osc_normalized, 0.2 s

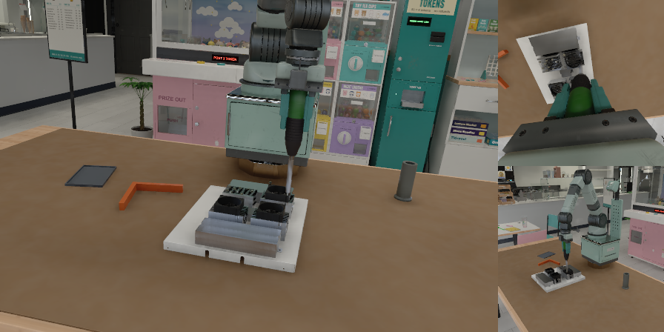R 375 94 238, 0 0 -100, 1 100 0, 37. Camera 1210 152 428, -93 -17 -33, -20 98 7

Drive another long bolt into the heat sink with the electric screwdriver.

[-0.003, 0.001, -0.005, 0.000, 0.003, -0.006, 0.42]
